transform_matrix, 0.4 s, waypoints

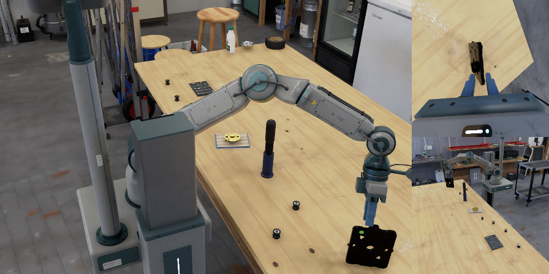R -323 -517 166, -26 16 -95, -80 52 31, 24. Base. Camera -995 210 1006, 79 -30 -54, -36 -93 -1
matrix: -0.540 -0.801 -0.258 -0.323 -0.842 0.515 0.163 -0.517 0.003 0.305 -0.952 0.166; gripper: 0.024
base: 0.000 0.000 0.000

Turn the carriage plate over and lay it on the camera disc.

matrix: -0.540 -0.652 -0.532 -0.312 -0.842 0.419 0.340 -0.531 0.001 0.631 -0.776 0.161
